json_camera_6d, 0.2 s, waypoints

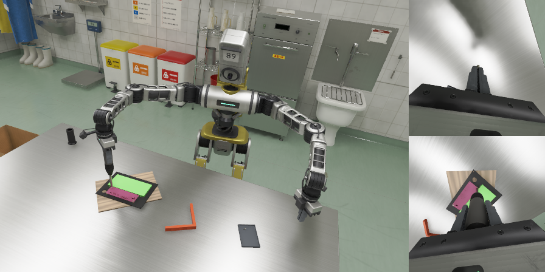R -433 98 1251, -9 84 53, -55 -49 68, 37. L 405 344 1170, -8 84 54, 34 53 -78, 2. Base. Camera 986, 9 -84 -53
{"right": {"position": [-0.433, 0.098, 1.251], "rotation": [-0.829, 0.234, -0.508, -0.552, -0.485, 0.678], "gripper": 0.037}, "left": {"position": [0.405, 0.344, 1.170], "rotation": [0.937, -0.120, 0.327, 0.339, 0.532, -0.776], "gripper": 0.002}, "base": [0.000, 0.000, 0.000]}

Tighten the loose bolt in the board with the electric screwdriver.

{"right": {"position": [-0.433, 0.101, 1.253], "rotation": [-0.829, 0.234, -0.508, -0.552, -0.485, 0.678], "gripper": 0.028}, "left": {"position": [0.405, 0.344, 1.170], "rotation": [0.937, -0.119, 0.327, 0.339, 0.532, -0.776], "gripper": 0.001}, "base": [0.000, 0.000, -0.001]}
